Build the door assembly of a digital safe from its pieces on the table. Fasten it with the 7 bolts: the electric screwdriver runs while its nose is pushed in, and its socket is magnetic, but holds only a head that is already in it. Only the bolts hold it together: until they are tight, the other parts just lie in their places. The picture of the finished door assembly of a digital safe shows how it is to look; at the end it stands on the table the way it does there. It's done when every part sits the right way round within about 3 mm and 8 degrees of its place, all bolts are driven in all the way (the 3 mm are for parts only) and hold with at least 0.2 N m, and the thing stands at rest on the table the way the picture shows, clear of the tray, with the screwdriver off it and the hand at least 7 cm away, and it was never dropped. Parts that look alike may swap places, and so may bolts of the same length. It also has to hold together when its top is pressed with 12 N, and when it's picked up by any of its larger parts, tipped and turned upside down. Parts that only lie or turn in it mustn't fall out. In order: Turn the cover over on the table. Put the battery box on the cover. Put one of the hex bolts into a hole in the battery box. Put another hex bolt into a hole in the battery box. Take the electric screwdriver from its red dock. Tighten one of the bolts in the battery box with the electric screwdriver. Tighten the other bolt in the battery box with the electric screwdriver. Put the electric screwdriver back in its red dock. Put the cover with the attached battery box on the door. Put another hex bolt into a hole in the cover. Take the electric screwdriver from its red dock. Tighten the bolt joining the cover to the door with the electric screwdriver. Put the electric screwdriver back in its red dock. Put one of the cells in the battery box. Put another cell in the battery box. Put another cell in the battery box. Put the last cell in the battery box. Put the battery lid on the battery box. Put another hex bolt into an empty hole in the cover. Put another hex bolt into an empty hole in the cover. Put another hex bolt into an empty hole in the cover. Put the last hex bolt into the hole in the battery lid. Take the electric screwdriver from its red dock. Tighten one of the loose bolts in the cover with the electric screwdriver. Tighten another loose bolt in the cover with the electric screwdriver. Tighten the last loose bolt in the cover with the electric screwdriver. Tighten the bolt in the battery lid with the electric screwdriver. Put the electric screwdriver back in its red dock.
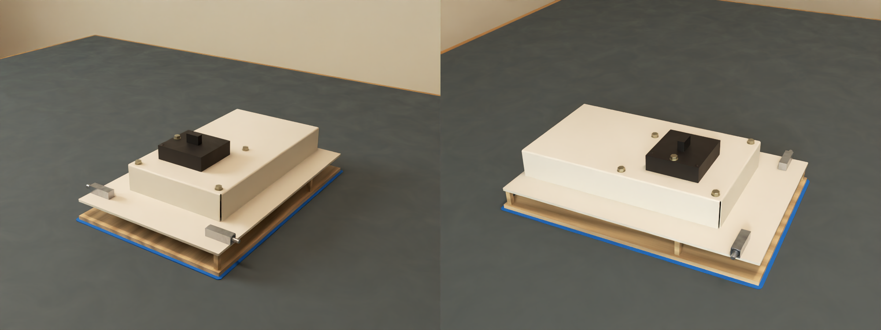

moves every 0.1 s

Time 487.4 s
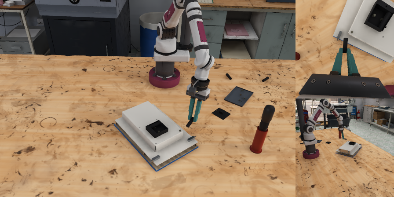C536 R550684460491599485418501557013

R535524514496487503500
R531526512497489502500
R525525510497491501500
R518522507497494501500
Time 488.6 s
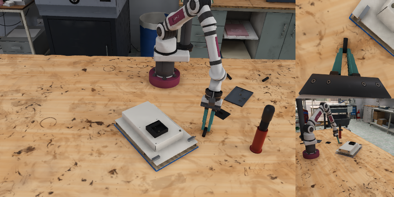C536 R567704466490596476408500539013

hold
hold
hold
hold
hold
hold
hold
hold
hold
R500501500
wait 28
R500501500501500500514
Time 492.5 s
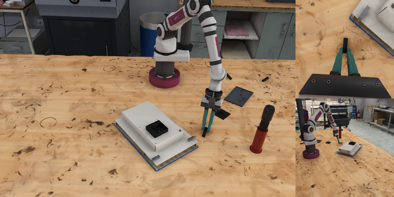C536 R567704466490596476408500539013

R500501500501500500508
hold
hold
hold
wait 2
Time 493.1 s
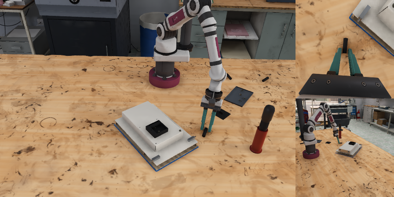C536 R567704466490597476408500539021

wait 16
R500495500
R500488499
R500487499500504499500
R500490499500510498500
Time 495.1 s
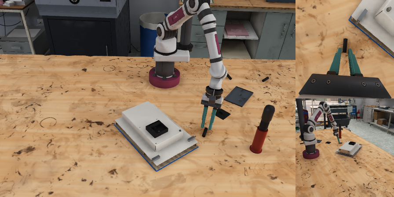C536 R567700466490597476409500541021

R499494498501515498500
R499497498501517498500
R499499499501517499500
R499499499501517499539
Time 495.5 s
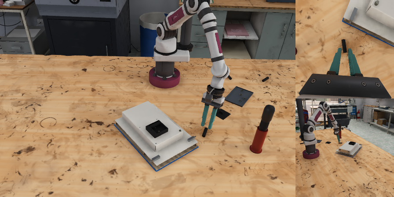C536 R567699465488597480419502559021

R499499499501517498500
R500499499501517498500
R500499499501517498500
R499499498500517498500
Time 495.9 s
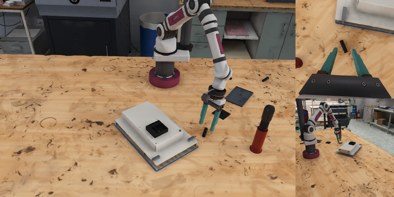C536 R567698465486598485437503577048

R499499498500517498500
R499498498501517498500
R499498499501517498500
R500498499501518498500
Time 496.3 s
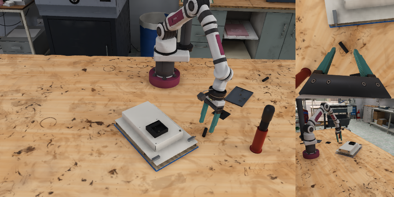C536 R567697464485598490462504592060

R500499498501517498500
R500499498501517498500
R500499498501517498500
R500499498501517499500
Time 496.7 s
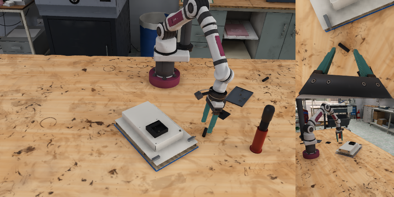C536 R567697463486599494484503599060

R500498498500517498500
R500498499500517498500
R500498498501517498500
R500499498501517498500
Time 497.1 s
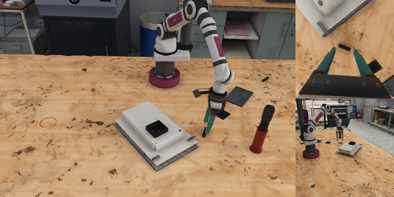C536 R567696462488599499513502599060

R500499498501517498500
R500499499501516498500
R500499499500512499500
R500499499500508499500
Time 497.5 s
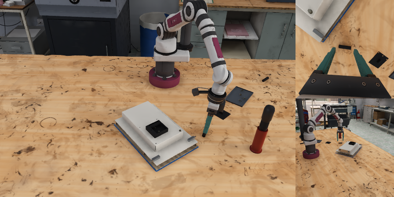C536 R567695461491600503535501594060

R500499500500505499500
R500500500
hold
hold
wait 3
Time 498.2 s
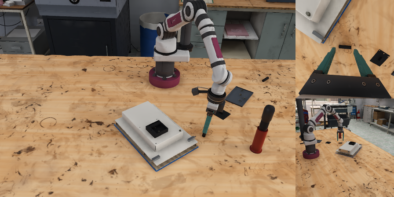C536 R567695461492600503539501592060

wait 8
R500500500500500500497
R500504501
R499507501
R499509501
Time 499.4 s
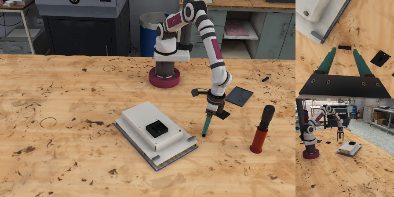C536 R566697461492600503539500592057

R499509501
R500509500
R500508500
R500506499
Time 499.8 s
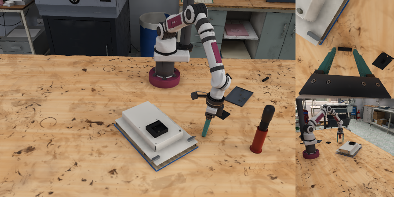C536 R566701461492600503539500592057

R499505499
R499503499
R500502500
hold
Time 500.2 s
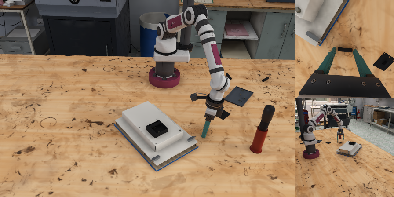C536 R566702461492600503539500592057

R500500500500500501460
R500500500500500501460
R500500500500500500460
R500500500500500500490
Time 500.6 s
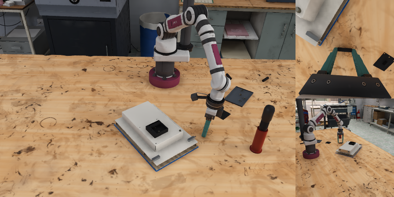C536 R566702461491600503539501592048

R500500500500500500490
R500500500500500500490
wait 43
R500495500
R500488500
R496481499500501499500
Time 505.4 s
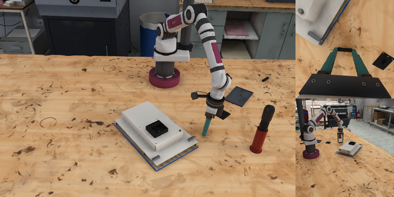C536 R566700461491600503539501592048

R490476497500503499500
R482472493500506499500
R475470490499509499500
R469471487499511499500
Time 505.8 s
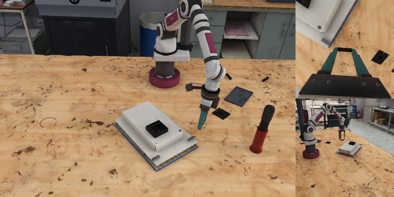C536 R559688458494600502547501588048

R465474485499512499500
R463477484498512499500
R462479485498512499500
R462480485498513498500
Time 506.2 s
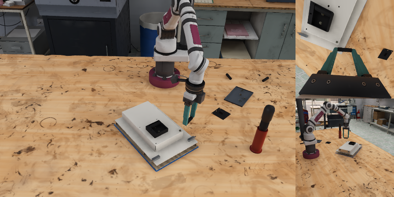C536 R543678452497600501562501579048

R462481486498513498500
R462485486498513499500
R462489485498513499500
R465496486498512499500
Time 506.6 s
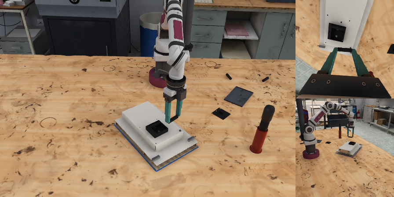C536 R529671446500600499574501567048

R471501488498510499500
R482507492499506499500
R492510496
R498508499500501501500
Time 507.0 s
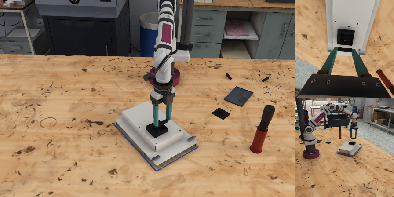C536 R518673442502600497582500558048

R500504500
hold
hold
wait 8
R499501501
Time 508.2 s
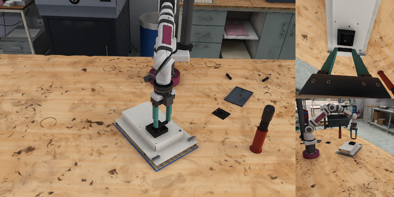C536 R518674442501600497582501557048

R497505502499500499500
R496509504499501499500
R496511504
R497511503499500500500
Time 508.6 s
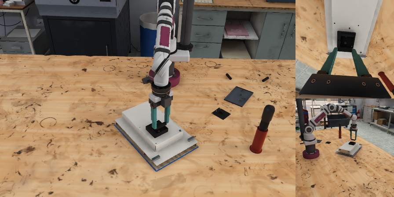C536 R517677443502600496583500556048

R498510501
R499508500
R500507500
R500505500
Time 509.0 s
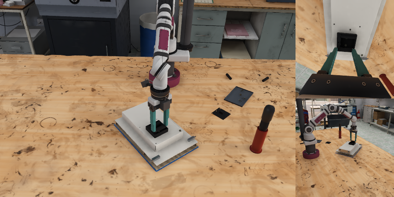C536 R516681444502600496582501557048

R500503500
R500503501
hold
hold
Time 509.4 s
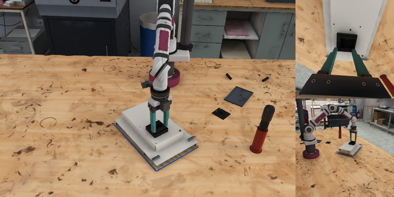C536 R516682444502600495582501557048

hold
hold
hold
hold
R500502500
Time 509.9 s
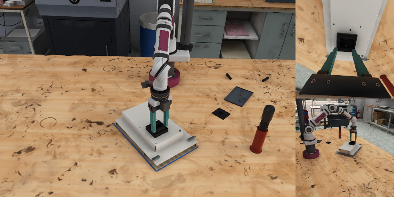C536 R516682444502600495582501557048

hold
hold
hold
hold
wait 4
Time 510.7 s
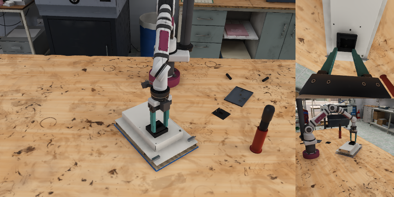C536 R516682444502600495582501557048

R500502500499500501500
R501501500498500503500
R502500501497500505500
R502499501496500506500
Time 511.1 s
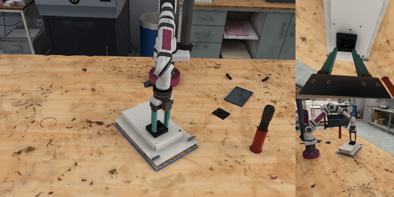C536 R517682444496600492582508556048

R502500502497500504500
R503500502499500502500
R503500502
hold
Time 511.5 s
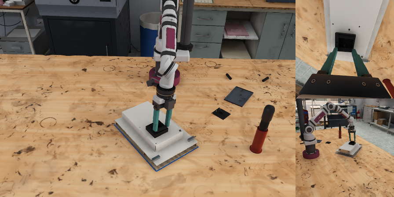C536 R518682445493599490582511556048

R501501501501500499500
R501502500503500496500
R500502500504500494500
R500502500503500494500
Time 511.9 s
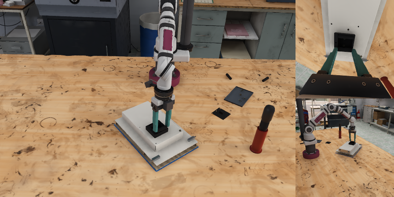C536 R518683445499600494582504557048

R500502500502500496500
R499502500
R499502500
hold
